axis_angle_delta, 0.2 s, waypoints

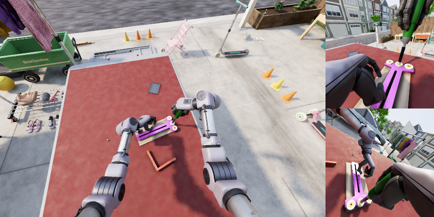R 625 -92 934, 6 19 -98, 28 94 20, 23, tips 16 26 124, 22 65 125, 5 64 125, -12 43 56, -28 40 51. L 606 58 802, -7 -54 -84, -93 33 -13, 5, tips 15 -32 109, 22 -60 109, 5 -43 74, -11 -40 66, -27 -38 60. Base. Head 0 58. Camera 229 0 1627, 53 0 -85, 0 -100 0

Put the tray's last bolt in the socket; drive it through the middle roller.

right gripper: 0.8; thumb: 0.3 3.1 -1.1; index: -0.1 -1.6 -0.6; middle: 0.0 -1.4 -0.6; ring: 0.0 0.0 0.0; little: 0.0 -0.1 0.1
left position: 0.0 0.0 0.0; thumb: 0.0 0.0 0.0; index: 0.0 0.0 0.0; middle: 0.0 0.0 0.0; ring: 0.0 0.0 0.0; little: 0.0 0.0 0.0
head: 0.2 0.0
